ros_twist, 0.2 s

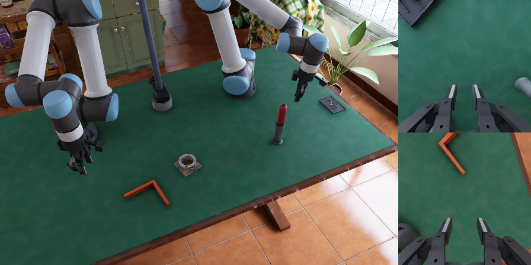R 430 -400 962, 1 1 -100, 87 -50 0, 46. L 340 560 877, -7 -10 -99, 78 -62 1, 30. Camera 1264 -281 1825, -66 25 -71, 38 92 -4

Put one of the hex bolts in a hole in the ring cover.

right_twist: {linear: {x: 0.000, y: 0.000, z: 0.000}, angular: {x: 0.00, y: 0.00, z: 0.00}}
right_gripper: {position: 0.046}
left_twist: {linear: {x: 0.035, y: 0.215, z: -0.024}, angular: {x: -0.42, y: 0.27, z: 0.52}}
left_gripper: {position: 0.028}
